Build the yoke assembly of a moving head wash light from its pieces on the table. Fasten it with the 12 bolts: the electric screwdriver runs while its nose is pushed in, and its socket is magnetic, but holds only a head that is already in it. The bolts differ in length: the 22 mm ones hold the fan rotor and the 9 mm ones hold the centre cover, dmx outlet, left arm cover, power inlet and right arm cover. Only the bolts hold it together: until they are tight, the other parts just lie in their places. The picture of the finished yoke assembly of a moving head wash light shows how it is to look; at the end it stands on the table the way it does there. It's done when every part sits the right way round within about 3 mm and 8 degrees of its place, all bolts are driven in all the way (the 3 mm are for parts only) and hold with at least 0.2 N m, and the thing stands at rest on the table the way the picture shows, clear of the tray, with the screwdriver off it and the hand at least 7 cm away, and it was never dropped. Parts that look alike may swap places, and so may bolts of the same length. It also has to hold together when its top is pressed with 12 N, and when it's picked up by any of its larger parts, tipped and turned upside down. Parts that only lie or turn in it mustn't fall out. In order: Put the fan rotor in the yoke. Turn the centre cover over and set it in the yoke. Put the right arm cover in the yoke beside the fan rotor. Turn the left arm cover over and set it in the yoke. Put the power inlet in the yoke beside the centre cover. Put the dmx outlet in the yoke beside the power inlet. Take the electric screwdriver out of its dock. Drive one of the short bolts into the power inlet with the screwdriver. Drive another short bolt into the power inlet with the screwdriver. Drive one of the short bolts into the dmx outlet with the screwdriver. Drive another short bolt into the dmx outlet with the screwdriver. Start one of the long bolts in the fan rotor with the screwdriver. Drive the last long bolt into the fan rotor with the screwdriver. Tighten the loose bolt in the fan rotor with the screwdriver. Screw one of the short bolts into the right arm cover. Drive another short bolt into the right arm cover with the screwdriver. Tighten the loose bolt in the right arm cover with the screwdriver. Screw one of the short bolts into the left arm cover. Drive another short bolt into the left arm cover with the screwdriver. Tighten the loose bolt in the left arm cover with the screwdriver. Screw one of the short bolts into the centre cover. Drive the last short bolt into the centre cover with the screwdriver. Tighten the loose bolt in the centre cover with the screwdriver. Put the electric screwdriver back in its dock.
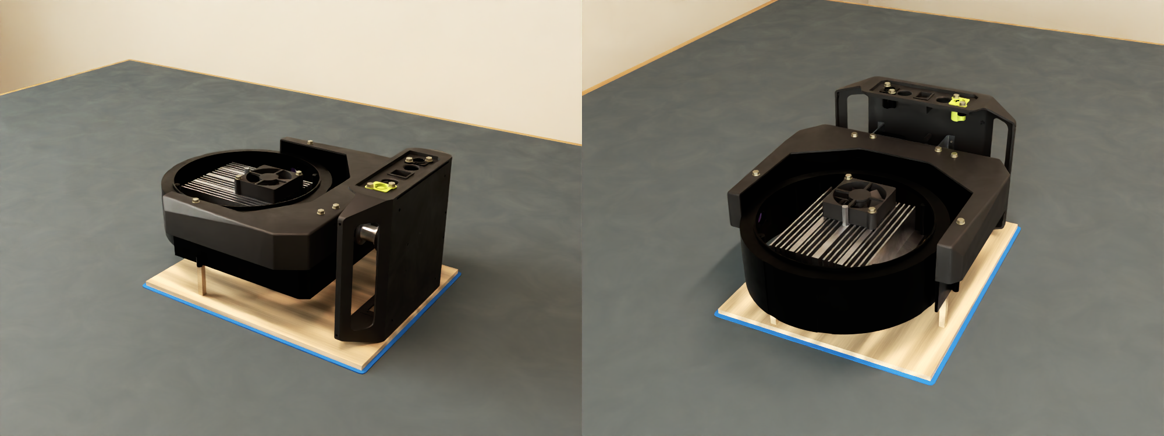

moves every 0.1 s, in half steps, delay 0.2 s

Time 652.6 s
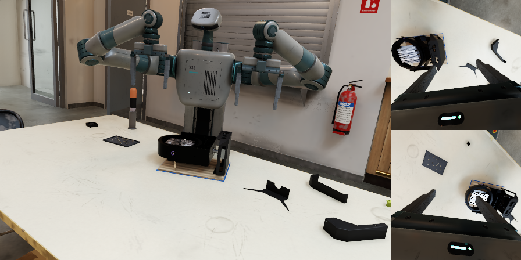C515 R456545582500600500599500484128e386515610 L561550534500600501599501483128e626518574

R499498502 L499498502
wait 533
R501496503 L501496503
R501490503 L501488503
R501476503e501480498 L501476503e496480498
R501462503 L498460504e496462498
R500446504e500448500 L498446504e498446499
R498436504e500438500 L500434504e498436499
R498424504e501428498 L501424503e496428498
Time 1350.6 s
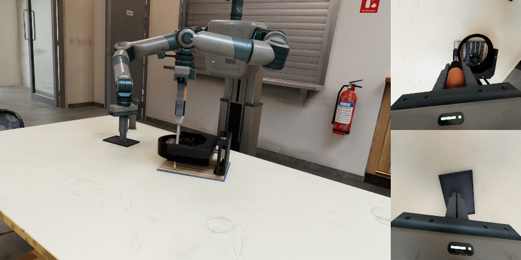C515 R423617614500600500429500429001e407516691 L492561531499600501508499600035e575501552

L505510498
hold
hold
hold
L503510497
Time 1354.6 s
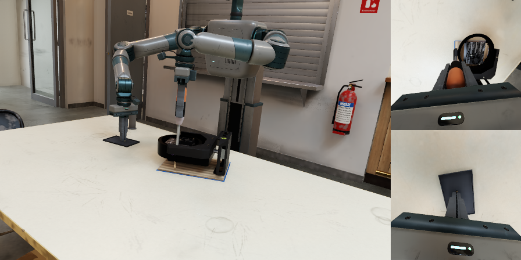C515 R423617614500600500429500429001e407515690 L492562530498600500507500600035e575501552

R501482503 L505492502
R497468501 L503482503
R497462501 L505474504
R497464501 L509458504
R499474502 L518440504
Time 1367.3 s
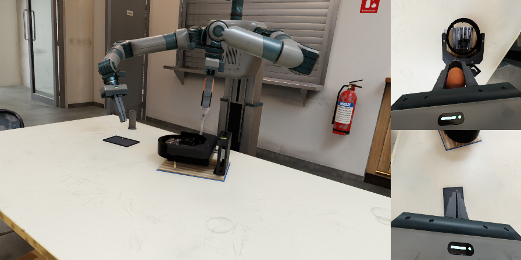C515 R424589609545582464437501423001e400515716 L511552542491599507508494599035e599504550

R506452492477496474500 L393488590519500526500
R505466494484496482500 L395486591519500526500
R506478496490498489500 L394486593519500526500
L392488592519500526500
L389488590519500526500
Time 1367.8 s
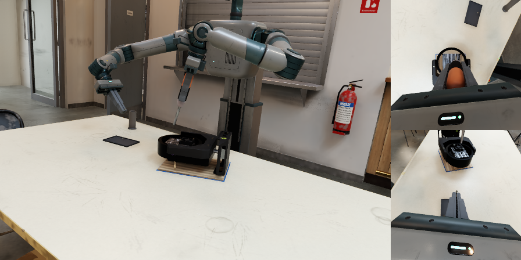C515 R425579607559566454440499420001e401519720 L488551560474595520510482598035e587510551

L386486587519500526500
L384488586519500526500
L384488586519500526500
L391494585518500524500
L403496577516500523500
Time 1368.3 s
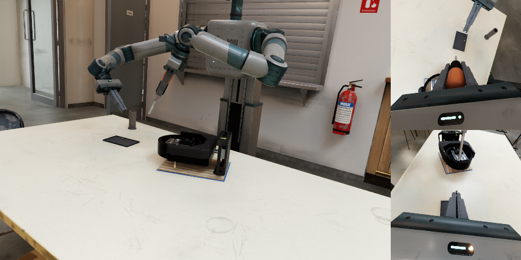C515 R425579607560565453439499420001e401519721 L463549578458585533514470594035e573517556

L423502564511498518500
L443510549509498513500
L462514535
L477516522503500503500
L487512514
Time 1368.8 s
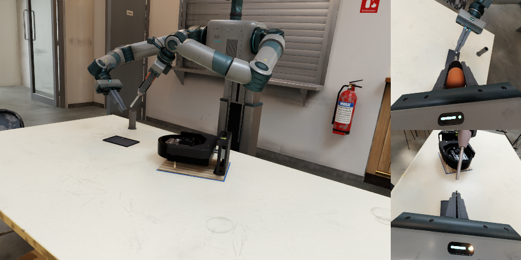C515 R425579607560565453440499420001e401519721 L447550591449576540517464592035e562524561

hold
hold
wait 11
L499496502
L495496502
L492496503
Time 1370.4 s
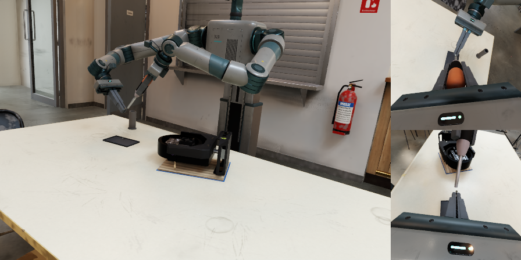C515 R425579607560565453440499420001e401519721 L445553593449576540518464591035e561525563

L492496503
L497496503499500502500
R502496501 L499496502
hold
hold
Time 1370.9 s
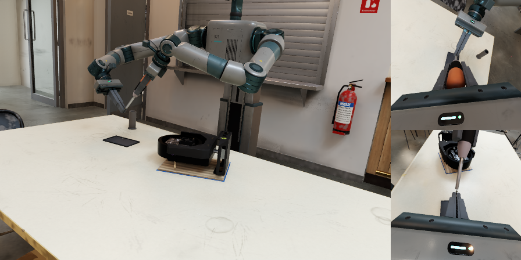C515 R425579607560565453440499420001e401519721 L442553593448576540518464592035e559525563

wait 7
L502496501
L500496500
L499498502
L499500502
L501500503
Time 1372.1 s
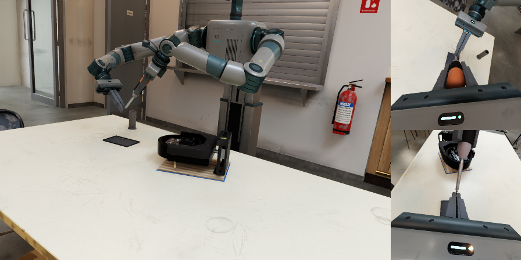C515 R425579607560565453440499420001e401519721 L442553593448576540518464592035e559525563

L503500503
L503496503
R504496502 L501496503
L500494500
L501496498499502502500
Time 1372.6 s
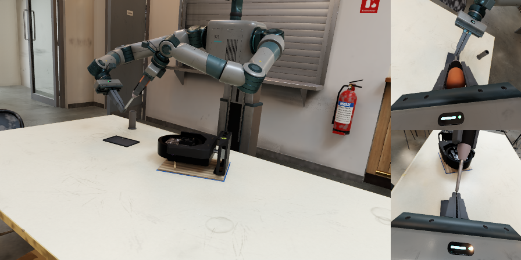C515 R425579607560565454439499420001e401519721 L442553594448576540518464592035e558525564

L503498499493510506500
L503500499483522512500
L504498500470542523500
L503498499459560532500
L503496499449574540500
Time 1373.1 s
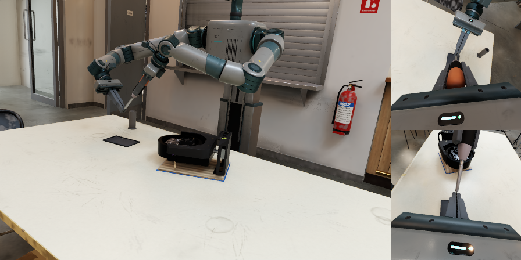C515 R425579607560565453439499420001e401519721 L441553594449576541531472591035e558525564

L503496499443584544500
L503496499439588547500
L503496499440588545500
L503496499445584543500
L503496499450574539500
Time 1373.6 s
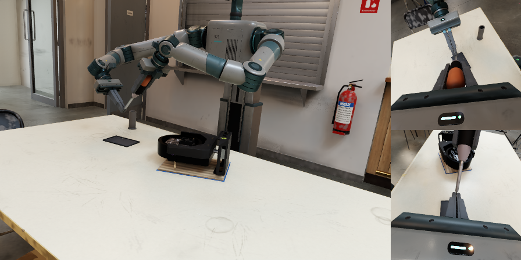C515 R425579607560565453439499420001e401519721 L441554594449576541578521558035e558524563

L503498499459560532500
L502496501470544523500
L503496499483526514500
hold
hold
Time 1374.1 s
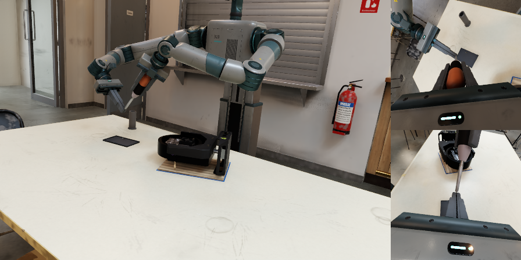C515 R425579607560565453439499420001e401519721 L441554594450576541586550512035e558523563

hold
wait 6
R504498500500500500514
R504498500500500500507 L502496501
hold
hold
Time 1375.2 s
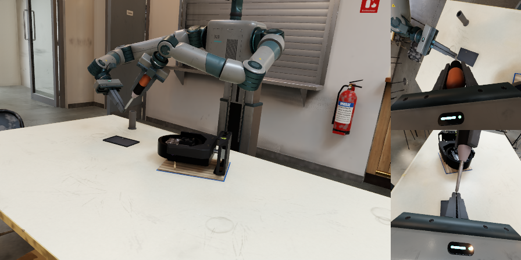C515 R425579607560565453439499420014e401519721 L441554593450576541585551511035e558523563

hold
R500496504
R497494507
R494492508
R495490506
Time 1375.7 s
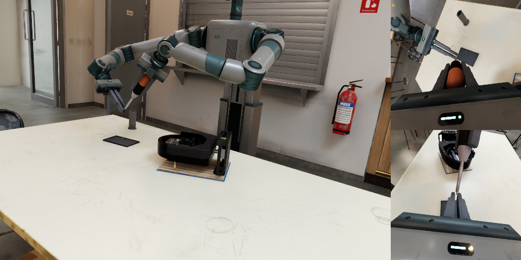C515 R425579607560565453439499420007e401519721 L441554593449576541585551511035e558523563

R497490503
L504496500
hold
hold
hold
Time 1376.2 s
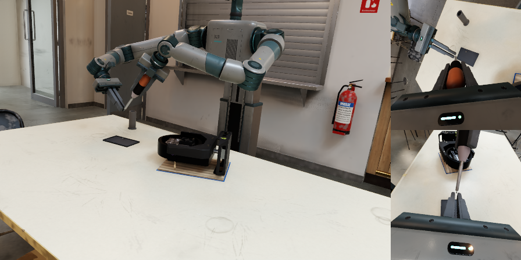C515 R423578608560565453439499420007e401519722 L441554593449576541585551511035e558523563

hold
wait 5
R504498502502500501505 L505492498
R504502502507504499500 L511486494
R505508504514512498500 L522476486501496498500
R506516507528524495500 L542472475502488490500
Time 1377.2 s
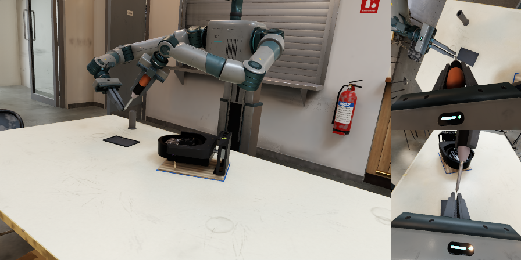C515 R423578608560565454439499421012e401518721 L441554593449576541585551511035e558522562

R504524511540534494500 L561470462505478480500
R504528511550542492500e494470475 L585472449507466470500
R503534512555548490500 L602478434508456462500
R500536513559552492500 L617486426507450459500
R500536515559554492500 L623494422507446459500
